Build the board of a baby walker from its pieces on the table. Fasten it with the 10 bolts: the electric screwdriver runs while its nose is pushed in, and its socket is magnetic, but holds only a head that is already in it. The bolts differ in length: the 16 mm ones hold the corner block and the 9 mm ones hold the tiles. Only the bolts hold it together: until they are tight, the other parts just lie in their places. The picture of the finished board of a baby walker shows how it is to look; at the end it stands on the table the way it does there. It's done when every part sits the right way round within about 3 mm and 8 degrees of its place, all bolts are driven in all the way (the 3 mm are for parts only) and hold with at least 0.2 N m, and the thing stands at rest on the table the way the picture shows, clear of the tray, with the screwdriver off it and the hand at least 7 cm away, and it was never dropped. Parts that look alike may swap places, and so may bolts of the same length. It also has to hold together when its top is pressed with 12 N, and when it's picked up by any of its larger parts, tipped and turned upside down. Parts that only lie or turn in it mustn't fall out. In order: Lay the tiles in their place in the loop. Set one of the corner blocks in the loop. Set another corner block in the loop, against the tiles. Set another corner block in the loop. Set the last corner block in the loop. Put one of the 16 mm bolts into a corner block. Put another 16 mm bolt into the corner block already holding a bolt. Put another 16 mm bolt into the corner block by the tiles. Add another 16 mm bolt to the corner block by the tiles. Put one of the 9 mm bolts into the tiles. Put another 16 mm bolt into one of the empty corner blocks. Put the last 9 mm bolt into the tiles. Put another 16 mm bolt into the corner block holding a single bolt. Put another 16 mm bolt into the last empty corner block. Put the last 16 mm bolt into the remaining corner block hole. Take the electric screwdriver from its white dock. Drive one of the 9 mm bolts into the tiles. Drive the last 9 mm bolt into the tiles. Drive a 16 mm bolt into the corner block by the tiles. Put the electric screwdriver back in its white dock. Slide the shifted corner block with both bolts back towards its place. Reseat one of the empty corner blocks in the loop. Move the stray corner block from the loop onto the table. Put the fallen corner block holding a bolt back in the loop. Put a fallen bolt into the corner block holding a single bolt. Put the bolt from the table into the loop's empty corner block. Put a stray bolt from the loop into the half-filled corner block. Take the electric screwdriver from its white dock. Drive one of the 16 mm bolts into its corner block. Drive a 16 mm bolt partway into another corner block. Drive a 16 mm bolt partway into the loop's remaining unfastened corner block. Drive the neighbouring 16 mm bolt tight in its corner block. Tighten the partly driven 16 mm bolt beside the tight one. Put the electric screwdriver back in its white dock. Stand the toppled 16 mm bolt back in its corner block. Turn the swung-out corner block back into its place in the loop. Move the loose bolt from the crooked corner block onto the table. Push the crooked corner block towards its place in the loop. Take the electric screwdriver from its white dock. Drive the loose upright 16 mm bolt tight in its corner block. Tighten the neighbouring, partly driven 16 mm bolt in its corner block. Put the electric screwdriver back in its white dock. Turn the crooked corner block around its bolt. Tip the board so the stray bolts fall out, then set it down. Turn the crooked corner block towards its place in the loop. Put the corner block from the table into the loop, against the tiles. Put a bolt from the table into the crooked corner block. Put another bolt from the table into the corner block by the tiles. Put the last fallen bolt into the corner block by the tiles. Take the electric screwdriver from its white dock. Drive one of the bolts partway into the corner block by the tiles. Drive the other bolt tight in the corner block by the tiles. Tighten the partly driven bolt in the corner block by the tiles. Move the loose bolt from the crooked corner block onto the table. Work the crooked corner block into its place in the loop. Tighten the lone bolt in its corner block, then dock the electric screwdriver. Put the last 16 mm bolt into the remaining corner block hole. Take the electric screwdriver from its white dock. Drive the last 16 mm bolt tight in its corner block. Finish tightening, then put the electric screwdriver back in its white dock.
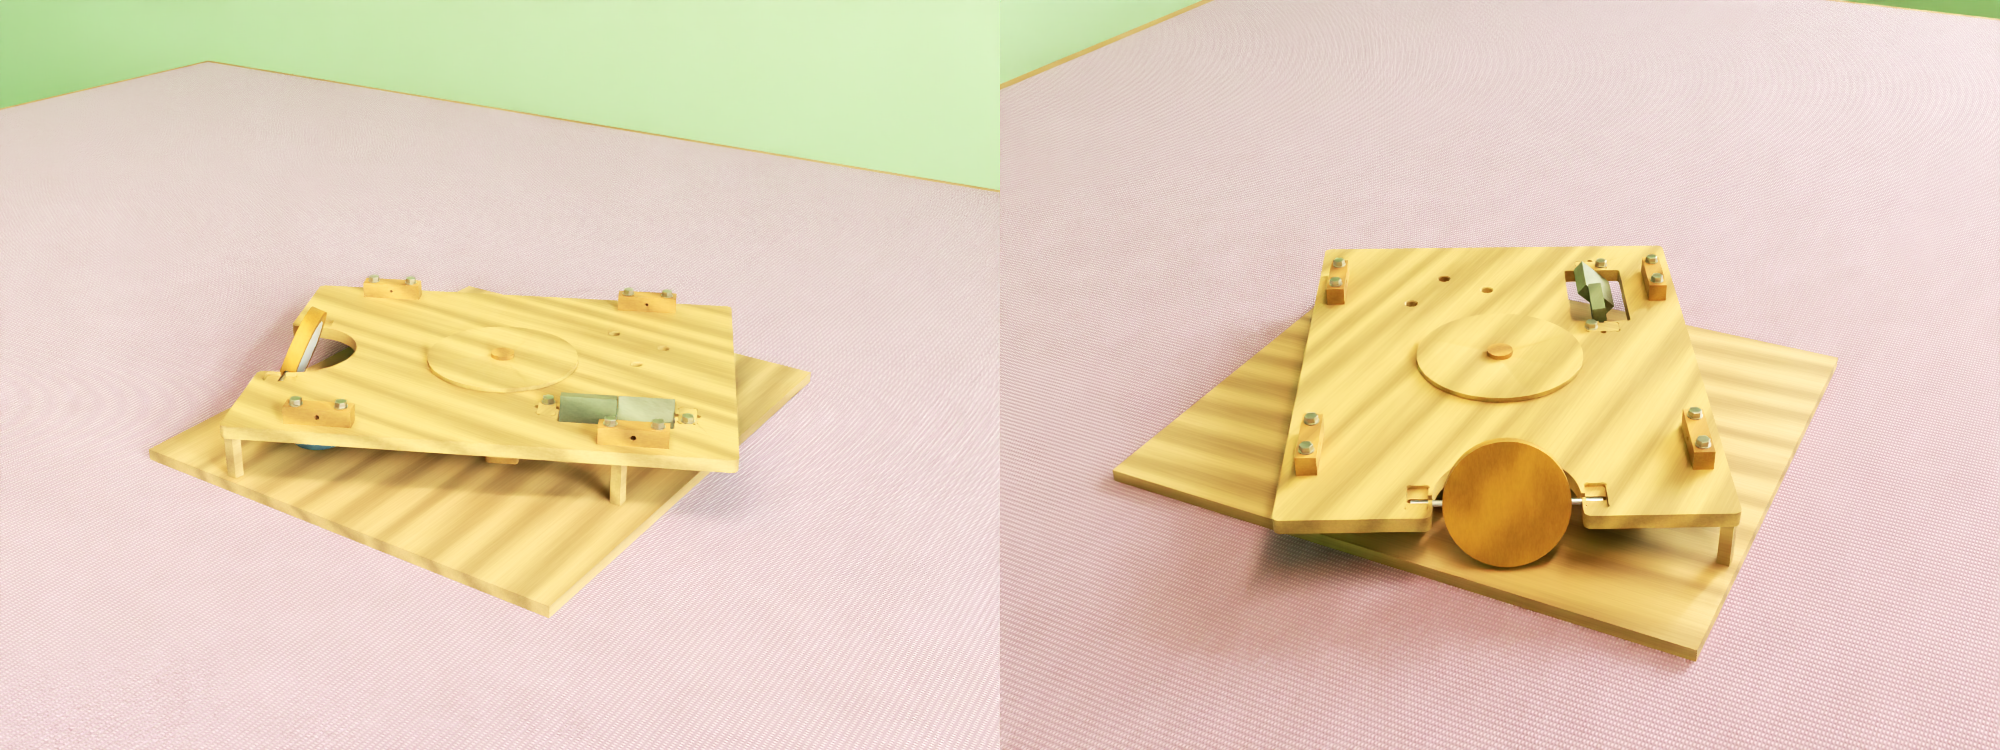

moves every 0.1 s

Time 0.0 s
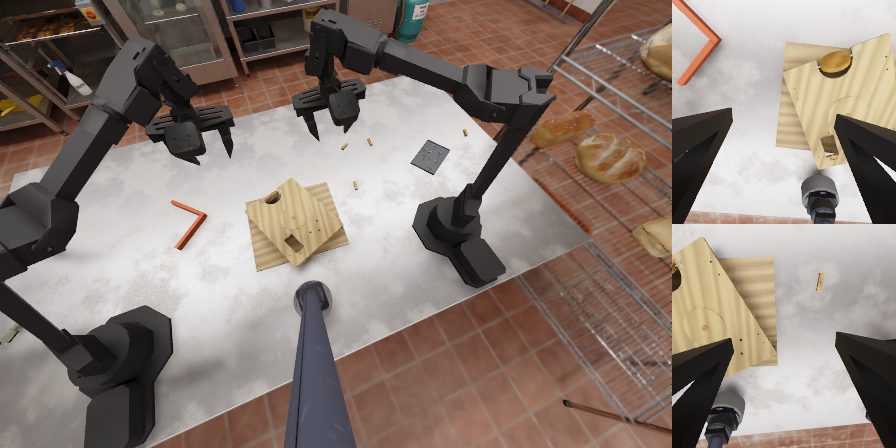C563 R496600358501600500593499537066 L431600341499600499593501536066 E478563

R500493500501500502500 L499491499502500499500
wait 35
E509499
E532495
E560491
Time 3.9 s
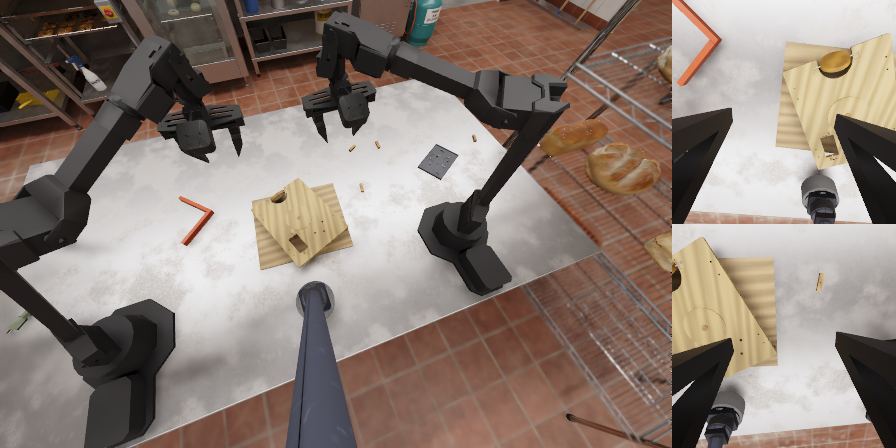C563 R501600358501600500594499533066 L435600344499600499595501532066 E482563

E579488
E576489
E552492
hold
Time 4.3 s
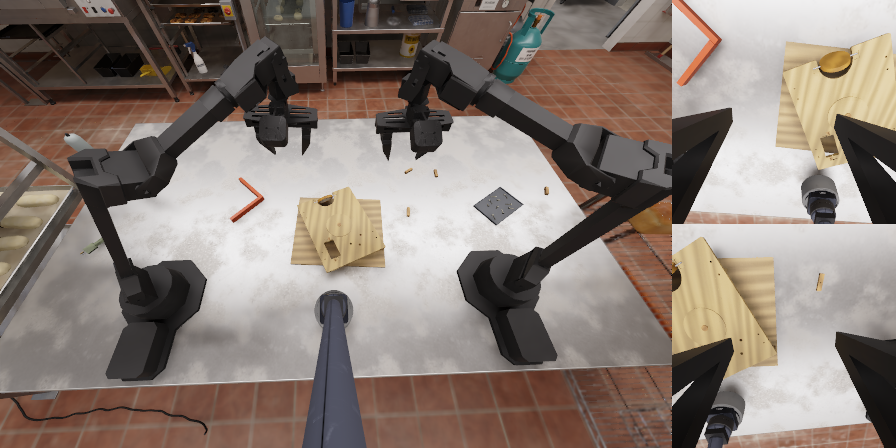C561 R537605349501600499600499504066 L470605354499600499600501503066 E499560

hold
hold
hold
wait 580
L495489501502499497500
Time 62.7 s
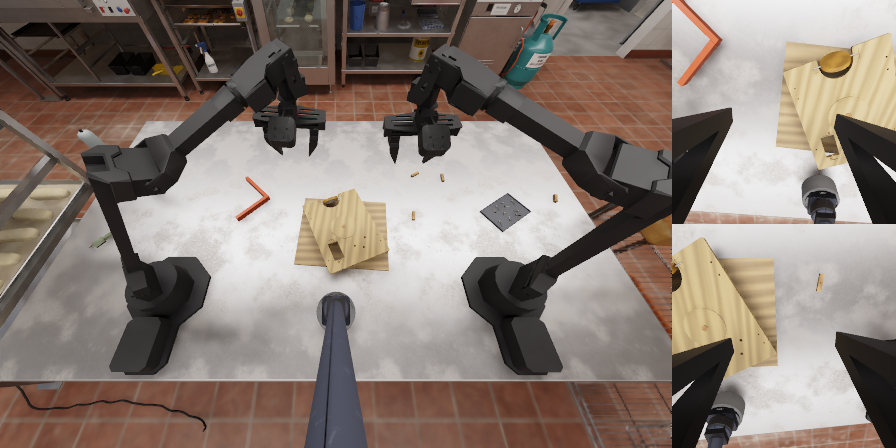C560 R541605347501600499600499501066 L474606355498600499600502500066 E500560

L489486504502497496500
L479483510503493495500
L467476516503489495500
L456474521503485496500
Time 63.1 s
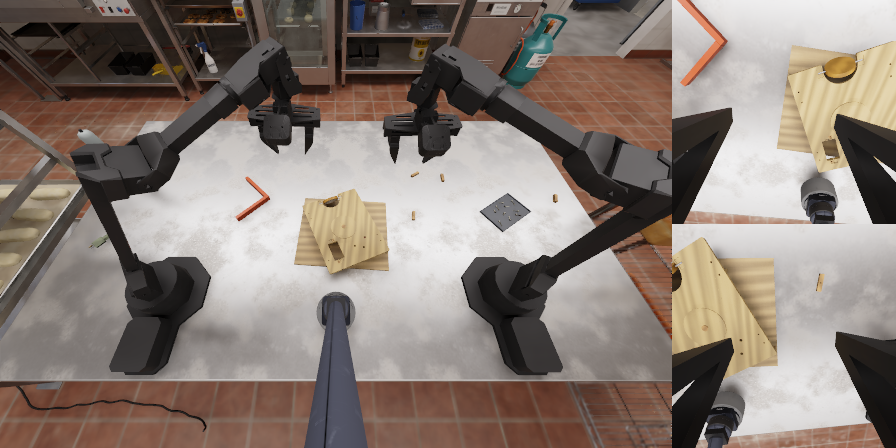C560 R541605347501600499600499501066 L470605357499600499600501505066 E500560

L447474522503482496500
L441475521503480497500
L439475519503479497500
L437477517503479497500
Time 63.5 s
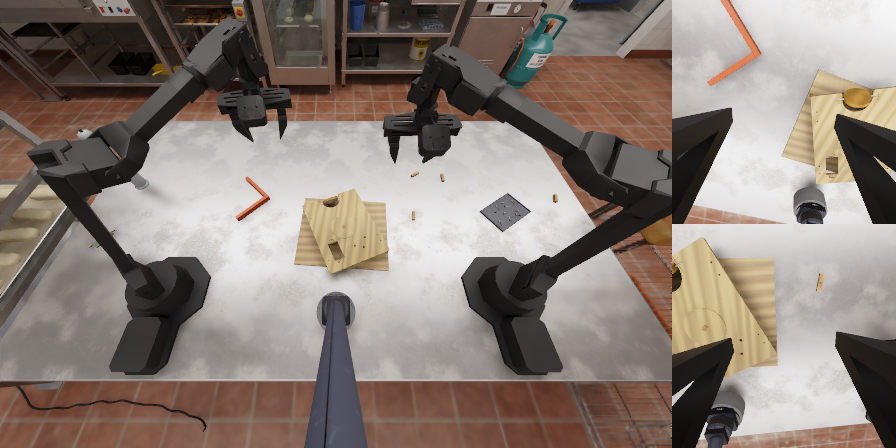C560 R541605347501600499600499501066 L453601365500600499597500525066 E500560

L436479515503479497500
L434480512503478497500
L433481508503477498500
L433483504503477498500
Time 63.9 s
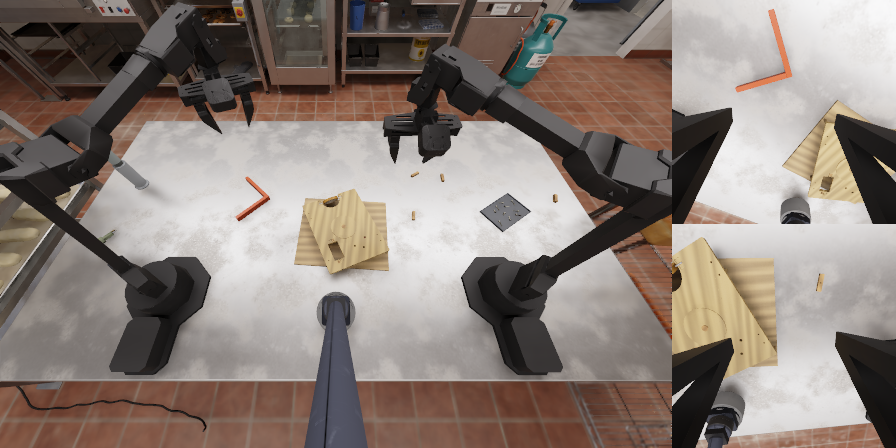C560 R541605347501600499600499501066 L432598370501600500588500548066 E500560

L433484500503477498470
L434487498503477498500
L435490496503476498500
L437494494503476498500
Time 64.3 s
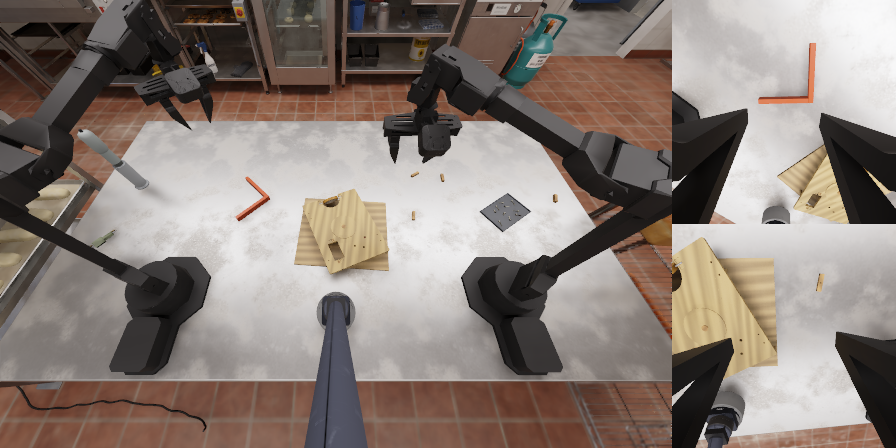C560 R541605347501600499600499501066 L411596371501600500573499569042 E500560

L439497493503476499500
L441500491503476499500
L443502489503476499500
L445505488504476499500
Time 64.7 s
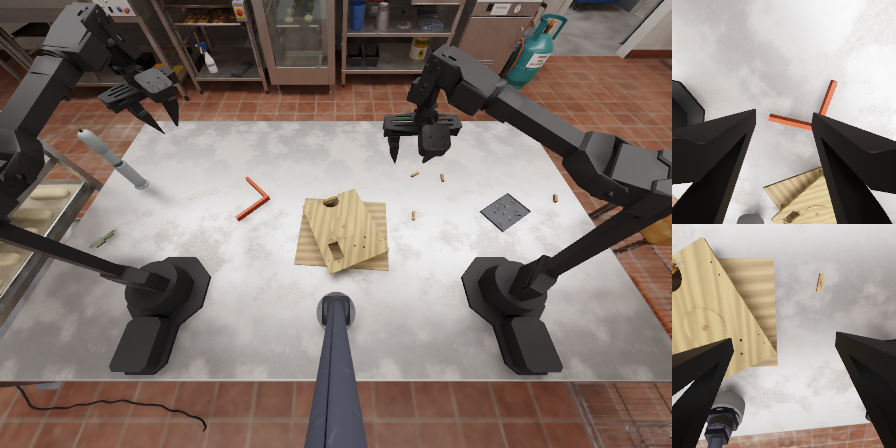C560 R541605347501600499600499501066 L392598369501600501552499586036 E500560

L446507488504475500500
L447510488503476500500
L448512488503476500500
L449515487503476500500
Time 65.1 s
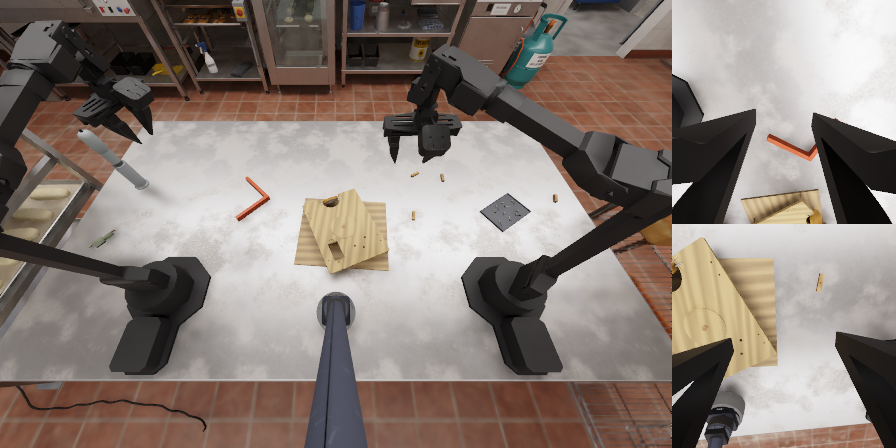C560 R541605347501600499600499501066 L375603365501600501527498596036 E500560

L450516486503475500500
L452519484503475500500
L454521483503476501500
L454526483503476501500
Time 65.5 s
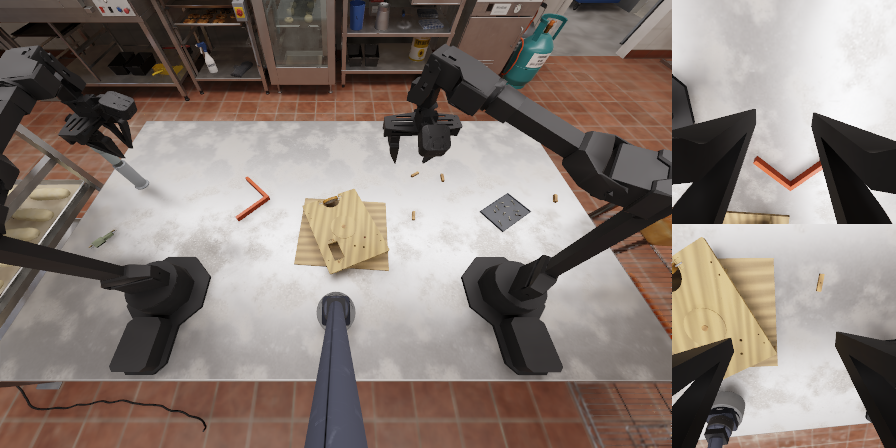C560 R541605347501600499600499501066 L359611361500600502499498600036 E500560

L452530483502476500500
L450533482502476500500
L450535481501475500500
L452537479501475500500
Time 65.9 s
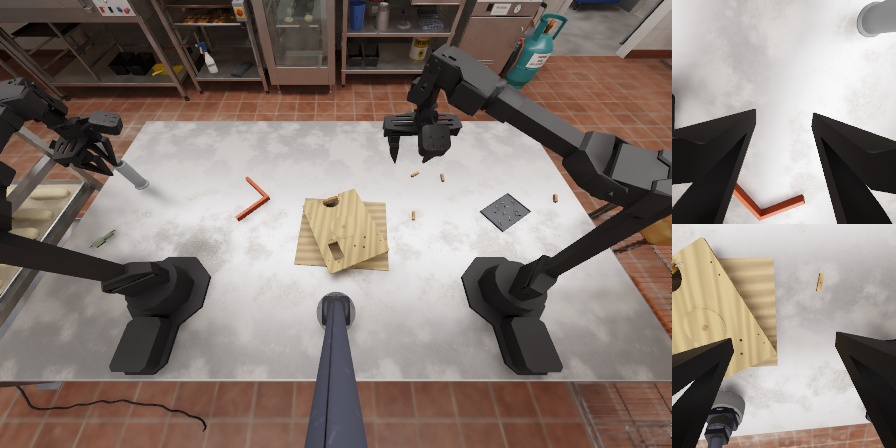C560 R541605347501600499600499501066 L343621355500600503473497596036 E500560

L453536477501476500500
L455535474501476501500
L457536472501476501500
L460537469501475501500
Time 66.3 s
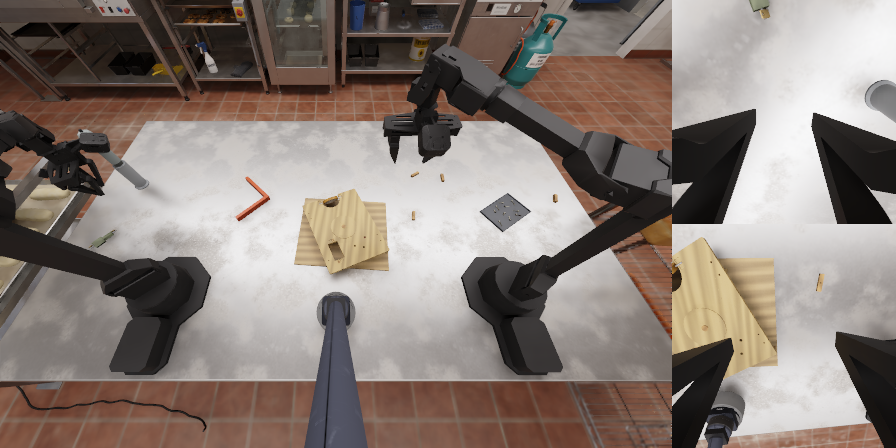C560 R541605347501600499600499501066 L328634347499600503448497585036 E500560

L461537465501476501500
L465537462501476501500
L470537462501478501500
L478536467501481501500
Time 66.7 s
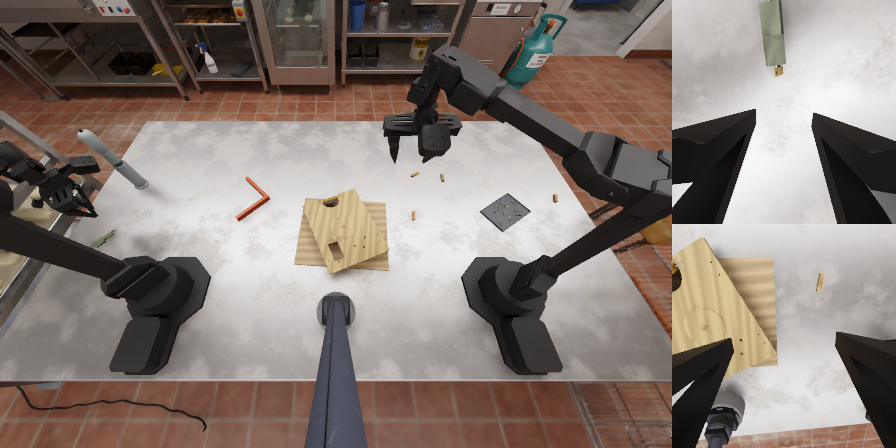C560 R541605347501600499600499501066 L317646335498600503427497568036 E500560

L486533476501486501500
L492527485
L497521492
L499514497500498500500
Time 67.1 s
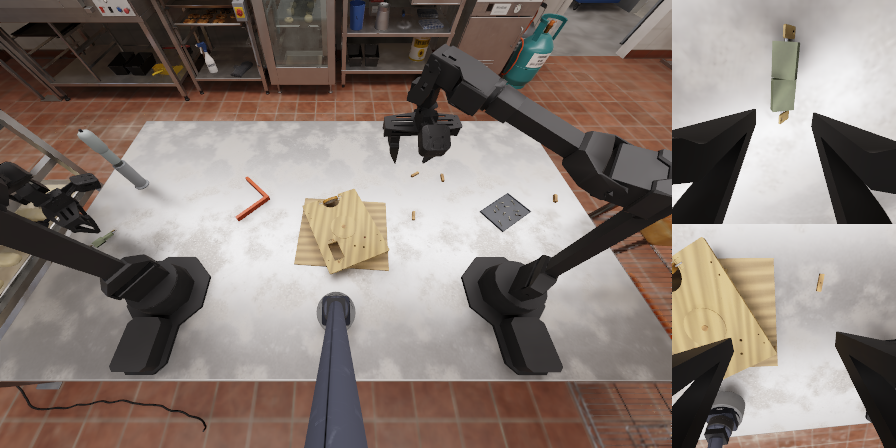C560 R541605347501600499600499501066 L314656329497600503419496559036 E500560

L499508499
hold
hold
hold
hold
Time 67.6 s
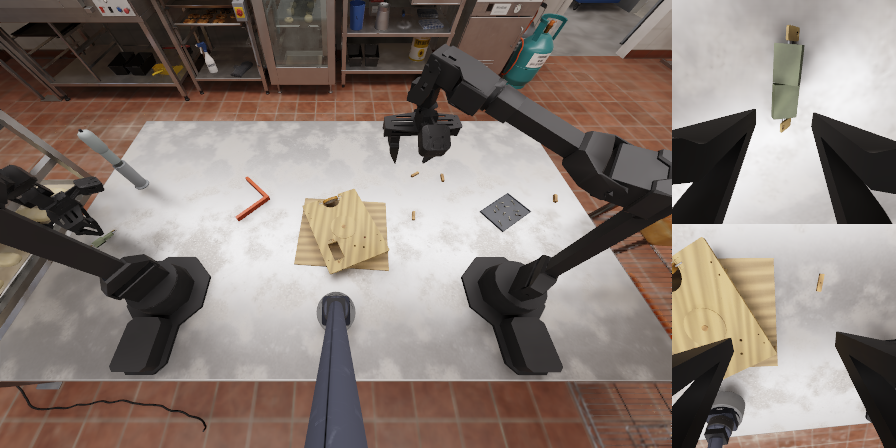C560 R541605347501600499600499501066 L314658328498600502419497559036 E500560

hold
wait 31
L498498500501500501503
L497501499
L495504497500500501495
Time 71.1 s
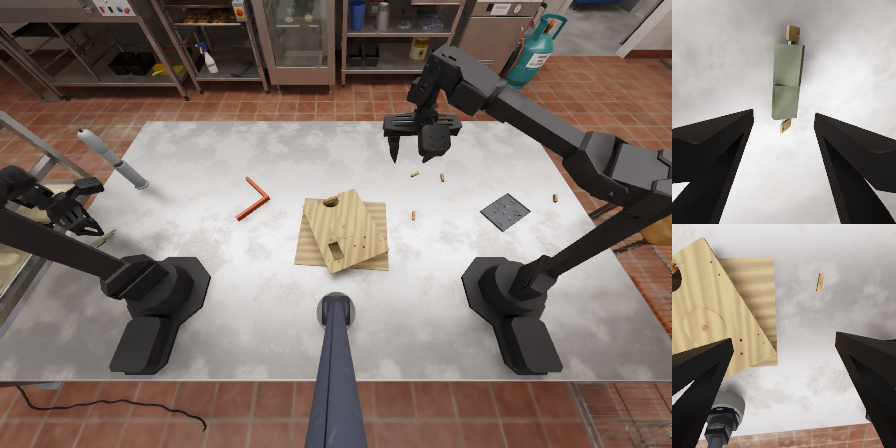C560 R541605347501600499600499501066 L314658328498600502419497559039 E500560

L493509494500500501500
L491515491
L491517490
L492516492
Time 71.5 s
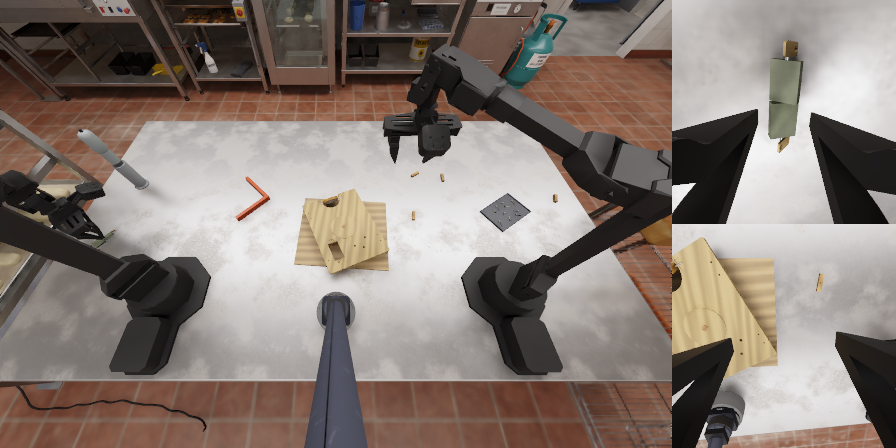C560 R541605347501600499600499501066 L312662326497600502419497559033 E500560

L495513496
L497511499
L498508500
hold
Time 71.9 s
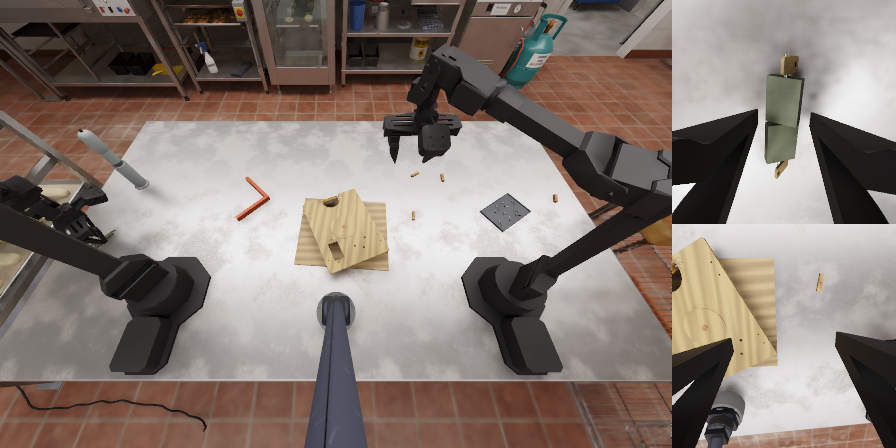C560 R541605347501600499600499501066 L311666325497600502419497559033 E500560

hold
L499499499500501500467
hold
hold
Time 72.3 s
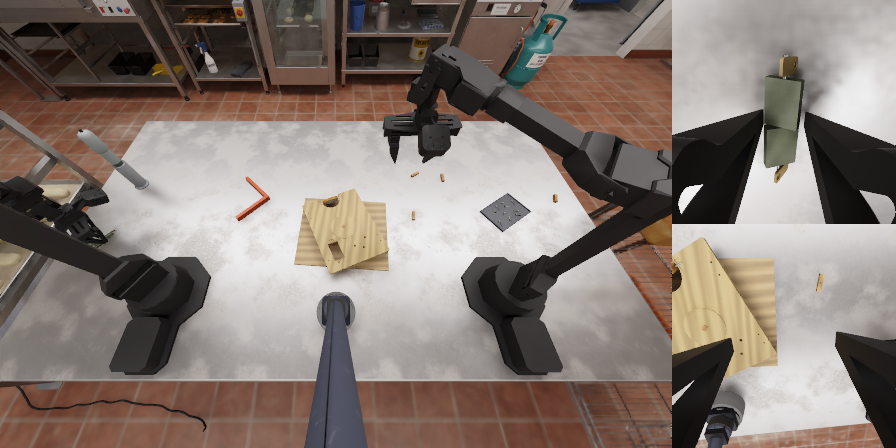C560 R541605347501600499600499501066 L311667325497600502420497559022 E500560

hold
L498499500
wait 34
L497492502501500501500
L495482505502501503500
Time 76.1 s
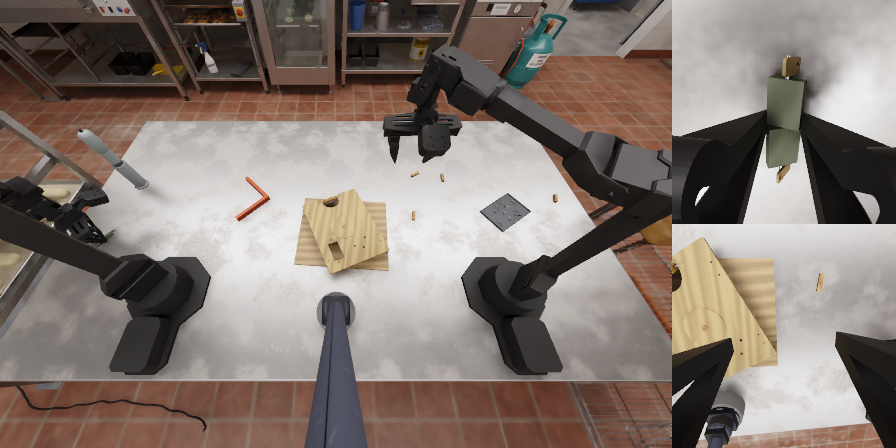C560 R541605347501600499600499501066 L311667325498600502420497559020 E500560

L498471511503503504500
L501459520505507504500
L508455532507512504500
L516457542508517503500
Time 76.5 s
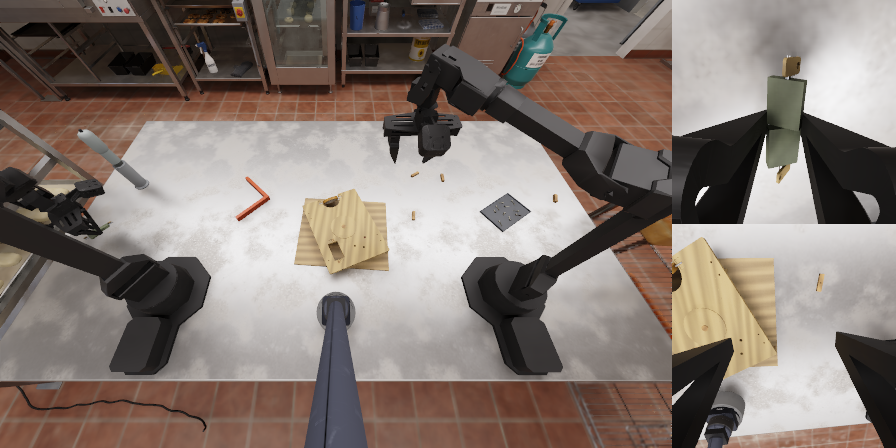C560 R541605347501600499600499501066 L313658330497600505425494566020 E500560

L523463549510521502500
L529468552511523502500
L533472551511523501500
L535473549511522501500
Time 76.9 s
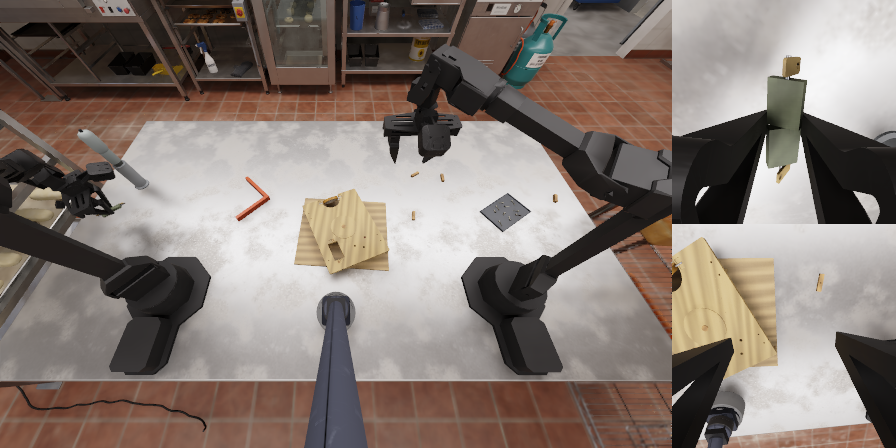C560 R541605347501600499600499501066 L323651345501599515443488582020 E500560

L538473547511522501500
L541472546512523501500
L544471543512523501500
L546471540512523501500
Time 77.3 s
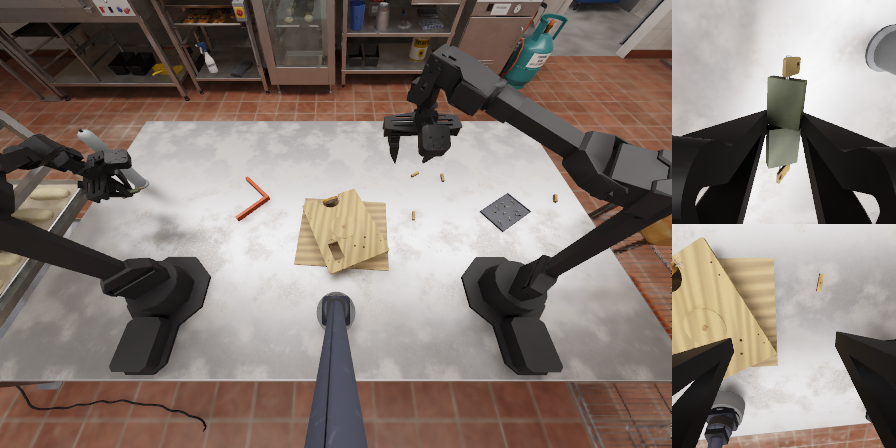C560 R541605347501600499600499501066 L337646358507597523466480592020 E500560

R499495500501499502500 L547471537512522500500
R498498500501497504500 L548472535512523500500
R494501500502492505500 L549472533512523499500
R490505501502488506500 L550472532513523499500
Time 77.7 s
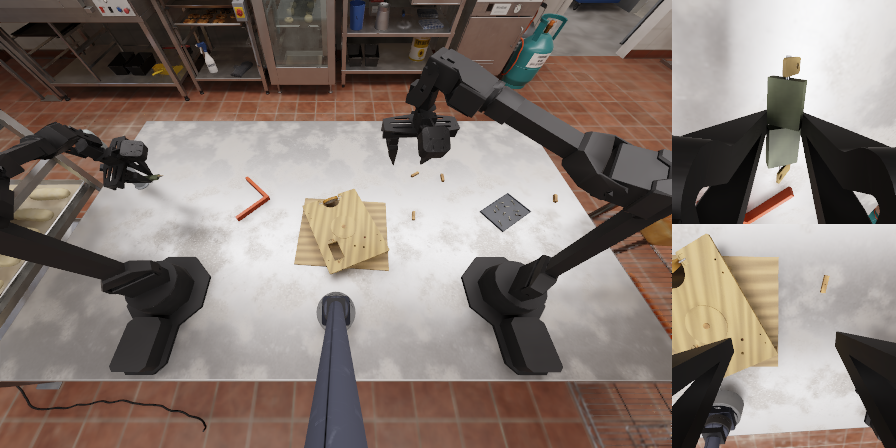C560 R540607348499600500600501506066 L353641368515594530490472595020 E500560

R487504502503484507500 L552472531513522499500
R483504502503481509500 L553473529513522499500
R481504502504479509500 L554475528513522498500
R480505503504479510500 L555477526512522497500
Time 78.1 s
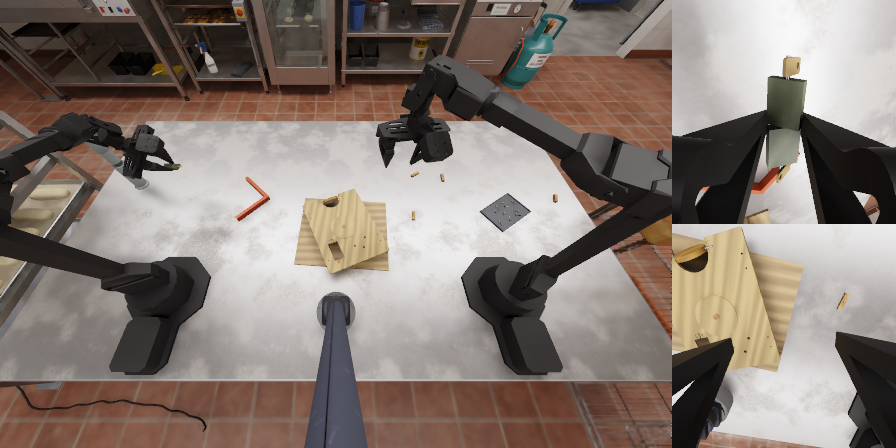C560 R535609349491600502596508527066 L370636376526590534513462592020 E500560

R480506503505478509500 L556479524512521497500
R479506503505478509500 L558480522512521497500
R479506502505479509500 L561483520512522496500
R478505502506479509500 L563483519512522496500
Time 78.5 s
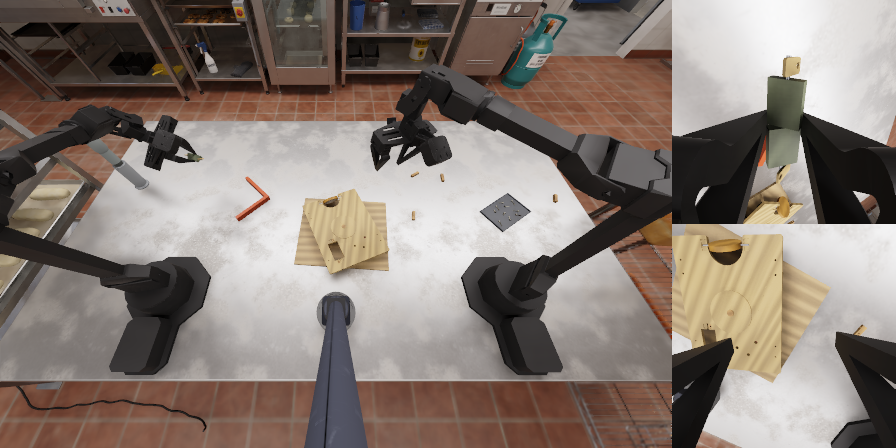C560 R529612350481598503585514551066 L388632381538585535533452581020 E500560

R478505502507479509500 L565483516512522495500
R479504502507479509500 L567484513512521495500
R479503502508479509500 L567484510512521495500
R479502502508479509500 L568484510512521495500
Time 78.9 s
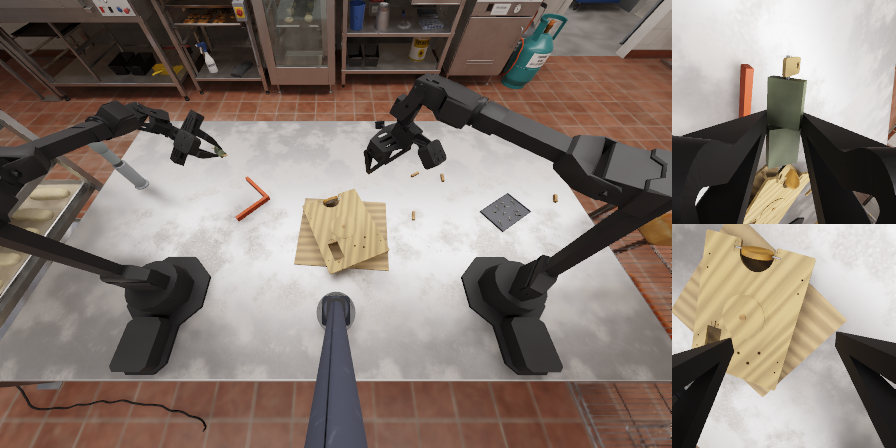C560 R522614351472596506568516571066 L409629384551580533549442565020 E500560

R479502503509479509500 L569485508512520494500
R479502503509480509500 L570486505512520494500
R479502503510480509500 L570488502511519494500
R479501502511481508500 L570488499511519494500
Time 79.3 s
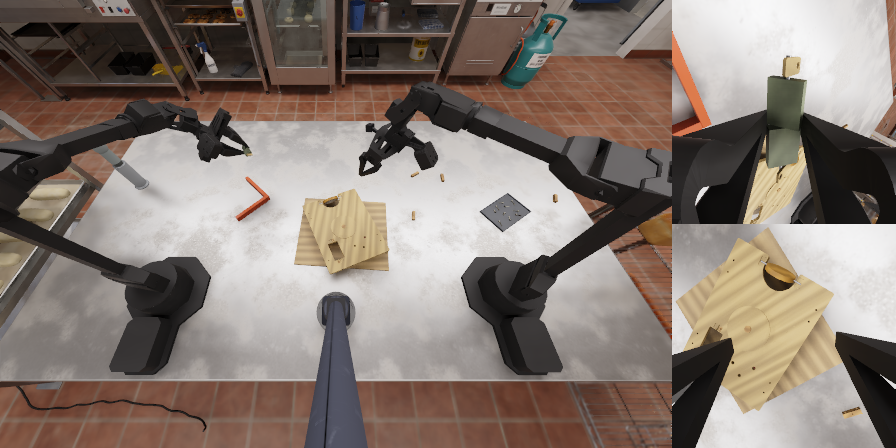C560 R516615353462592507548513587066 L431628384562573528558433546020 E500560

R479500502512481508500 L570489497510518493500
R480500502512481508500 L570490494510517493500
R481500502512481508500 L569491491510516493500
R482500503513482508500 L569492488510516493500
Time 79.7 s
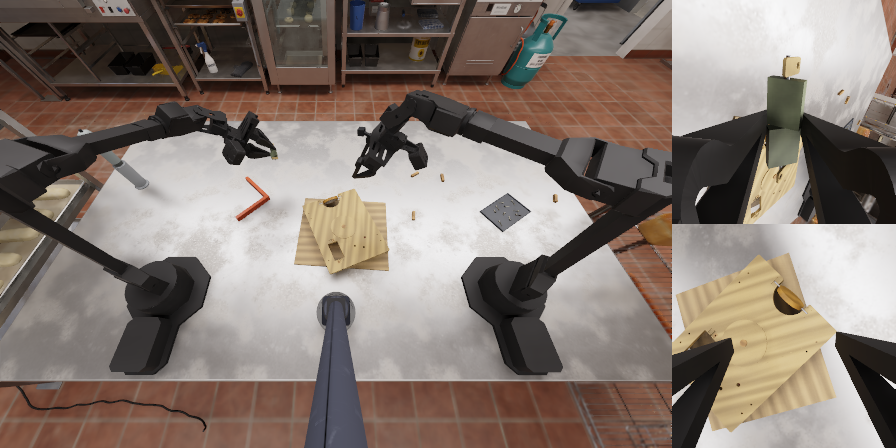C560 R510616354453588510527503596066 L453627381571567521562426527020 E500560

R482501503513484507500 L568493486510516493500
R482502503512485507500 L566493484509516493500
R482506504510488506500 L565494480509515493500
R481510505509491505500 L564494476508514493500
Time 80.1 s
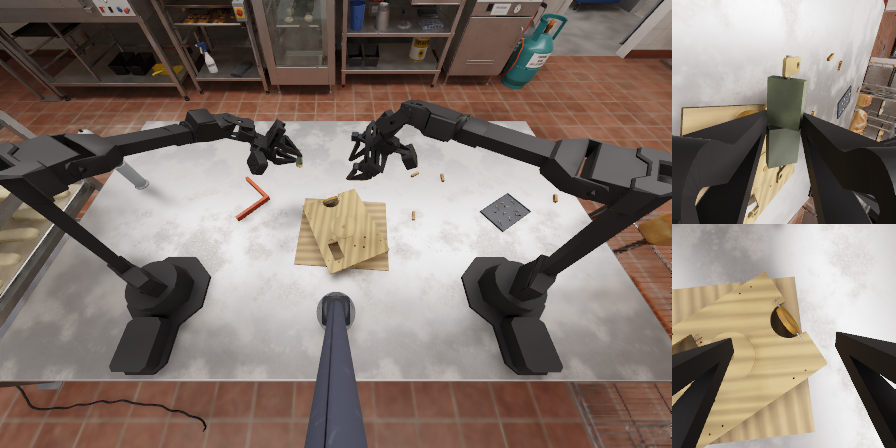C560 R505618355446583513510491599066 L473628375578561513561421510020 E500560

R482510505506494504500 L563494472508514493500
R483507504504496503500 L562494470508514493500
R487501502503498503500 L557495470507512493500
L550495472506510494500
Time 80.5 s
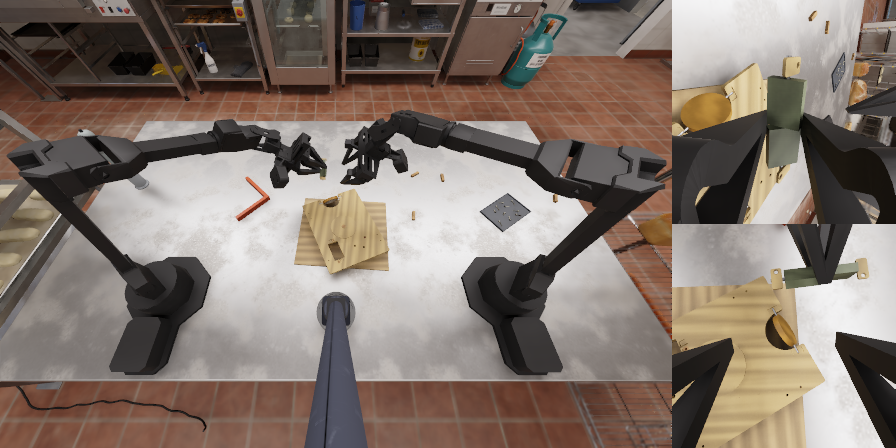C560 R501623356445582514506488599066 L492630364582556504557418495020 E500560

R493490502 L540494478505508495500
L530492484505506496500
L520491491
hold
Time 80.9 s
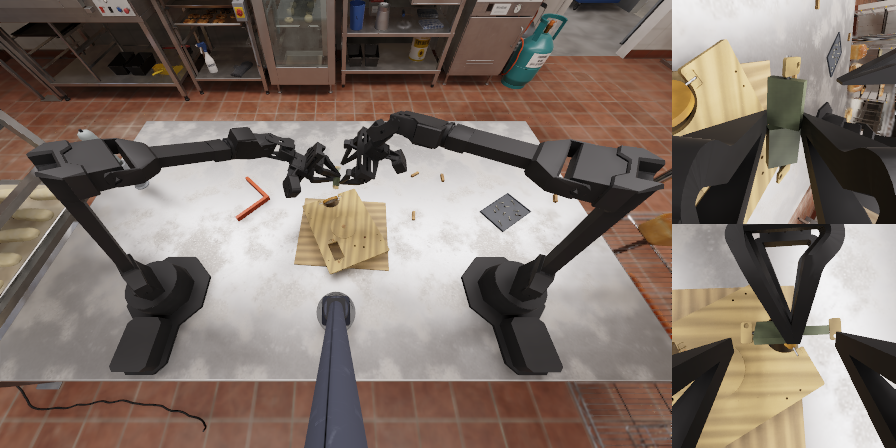C560 R501623356444582514506487599066 L500631358584555500554417489020 E500560

L507490501502500497500
L504490503
hold
hold
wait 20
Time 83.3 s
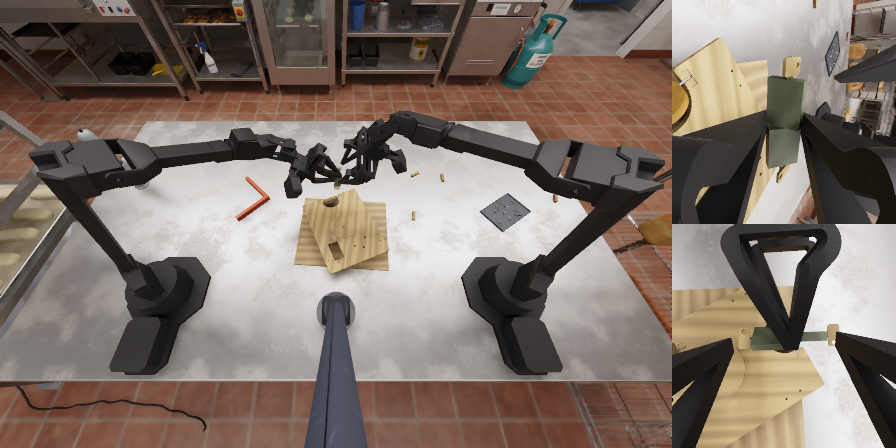C560 R501623356444582514506487599066 L501630358584554500554416488020 E500560

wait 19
R496493502502501502500
R495496504502501501500
R494500505503501500500
R492501505503501499500
R491500504
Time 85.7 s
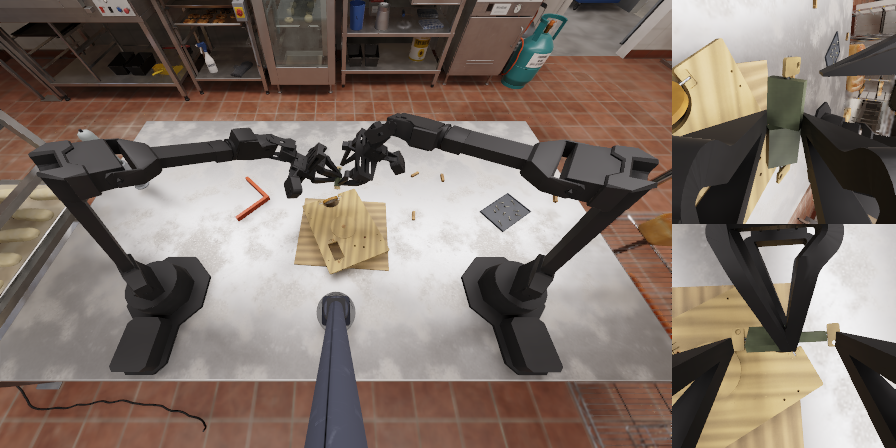C560 R500626357446583516507486599066 L501630358584554500554416488020 E500560

R491498503503501501460
R492496503502500502460
R494493503502500502460
R495491502502500503490
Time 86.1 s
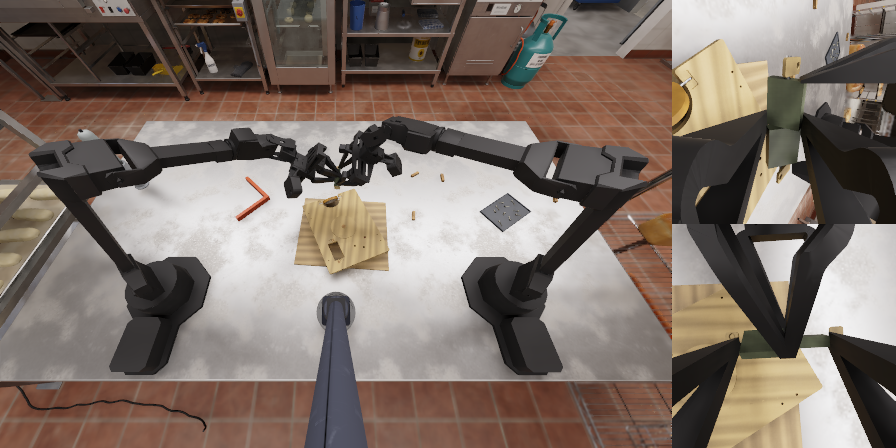C560 R499628358447583517508485599056 L501631358584554500554416488020 E500560

R495491501502500502490
R496491501502500502490
hold
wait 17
L503490500501500498515
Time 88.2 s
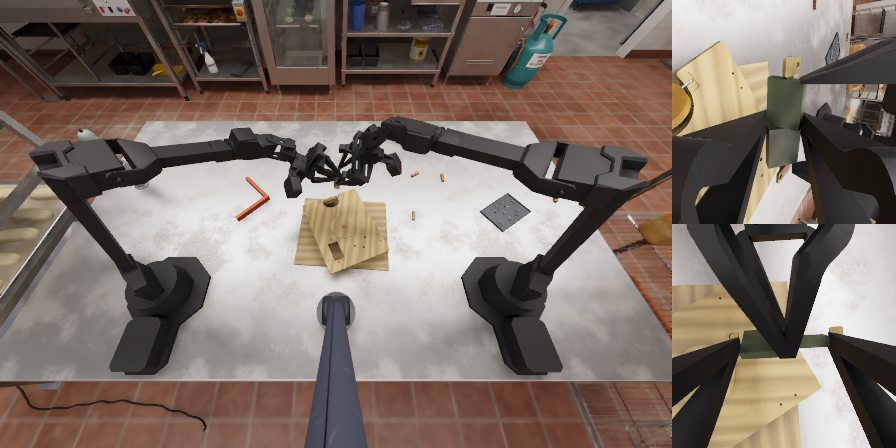C560 R499628358447583517508485598056 L501631359584554500554417488020 E500560

R497490500 L502489501501500498513
R499489500 L501488502
R500488500 L500488502502500497500
L500487502
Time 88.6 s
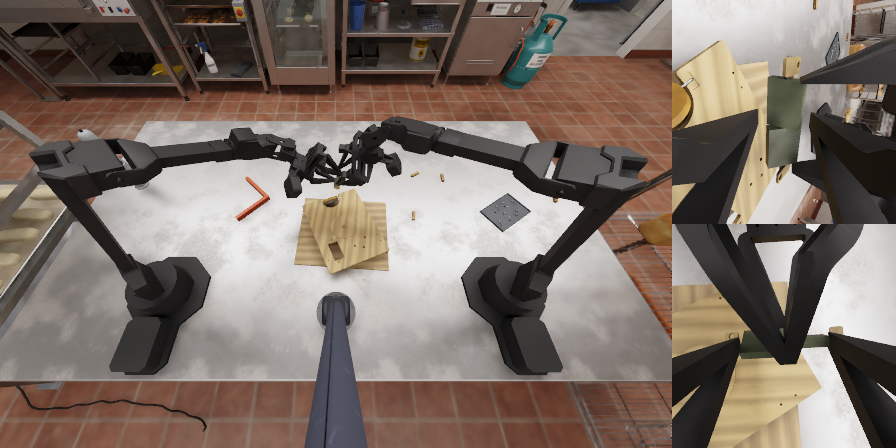C560 R499628358447583517508485599056 L501631359584554500554416488033 E500560

L495485502
L489482501
L479478500503502500500
L471473500506504502500
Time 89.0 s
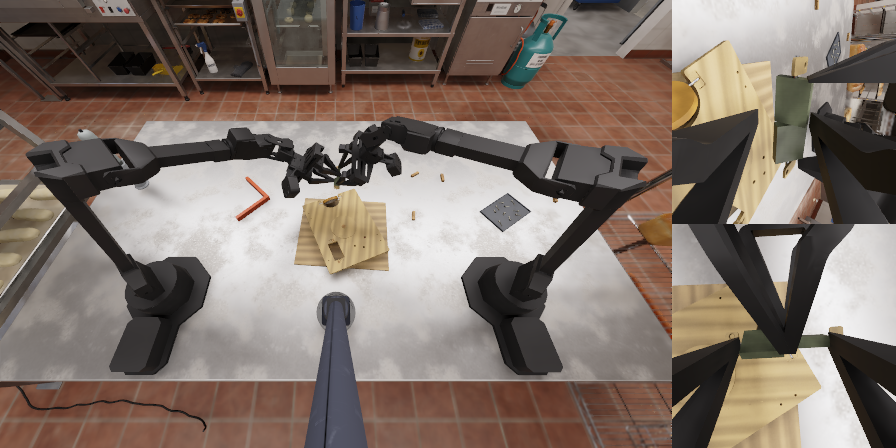C560 R499628358447583517508485599056 L498631359584554500554417488033 E500560

R503484499 L465476499509507506500
R507479496 L463484499511509509500
R507479485500496501500 L464491499512510512500
R505480471499492501500 L465496499513511514500
